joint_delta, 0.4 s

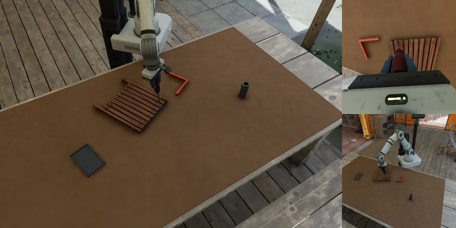R joints 68 29 101 6 55 -54, 268 -467 960, 4 13 -99, -30 -94 -14, 34. Torso joints 495. Base. Camera 570 -1311 1849, -16 60 -78, 96 27 1

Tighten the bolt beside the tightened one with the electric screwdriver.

R466460561438421573466 B500500500
